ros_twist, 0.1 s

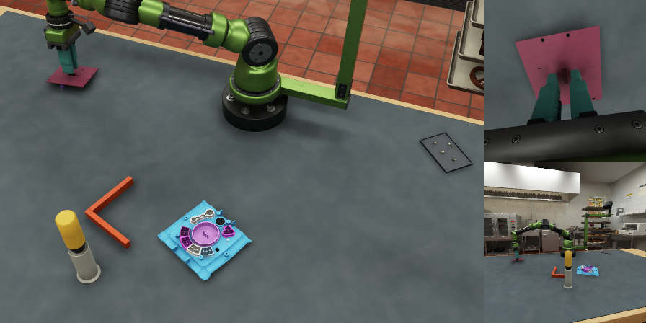R 57 -516 39, 17 5 -98, 97 15 17, 17. Camera 990 333 993, -61 -23 -76, -35 94 0

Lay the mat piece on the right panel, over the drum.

twist: {linear: {x: 0.006, y: 0.008, z: -0.029}, angular: {x: 0.00, y: 0.00, z: 0.00}}
gripper: {position: 0.017}
